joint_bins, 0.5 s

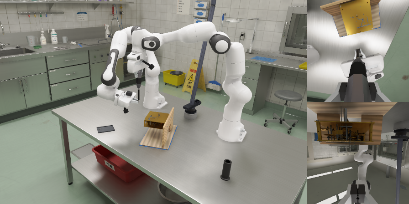R joints -41 23 45 134 53 82 33, 436 -146 212, -49 86 -16, -87 -50 -1, 2. L joints 38 11 17 95 -4 74 -19, 431 -140 399, 1 0 -100, 97 26 1, 33. Camera 1508 967 858, -68 -62 -39, -68 73 3

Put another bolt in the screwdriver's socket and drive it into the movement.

128 114 130 131 128 124 132 0 128 128 128 128 128 128 128 0
